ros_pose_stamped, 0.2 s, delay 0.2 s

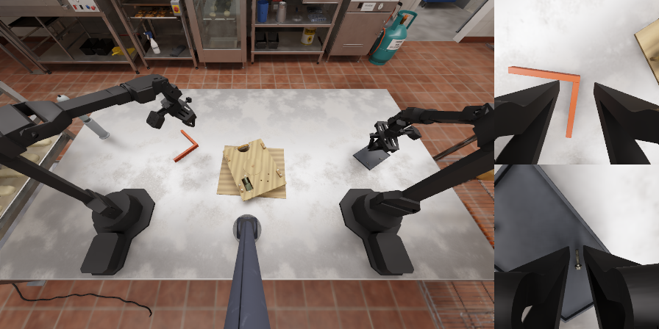R 357 -580 782, 1 0 -100, 100 -8 1, 12. L 396 239 905, 13 -11 -98, -64 -77 0, 30. Head 0 60. Camera -93 0 1412, 50 0 -87, 0 -100 0
right_pose: {position: {x: 0.3573, y: -0.5796, z: 0.7820}, orientation: {x: 0.736, y: 0.677, z: 0.004, w: 0.005}}
right_gripper: {position: 0.0119}
left_pose: {position: {x: 0.3956, y: 0.2385, z: 0.9048}, orientation: {x: 0.936, y: -0.340, z: 0.083, w: 0.030}}
left_gripper: {position: 0.0300}
head: {pan: 0.001, tilt: 1.046}

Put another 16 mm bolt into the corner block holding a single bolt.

right_pose: {position: {x: 0.3578, y: -0.5801, z: 0.7761}, orientation: {x: 0.736, y: 0.677, z: 0.004, w: 0.005}}
right_gripper: {position: 0.0122}
left_pose: {position: {x: 0.3956, y: 0.2385, z: 0.9047}, orientation: {x: 0.936, y: -0.340, z: 0.084, w: 0.030}}
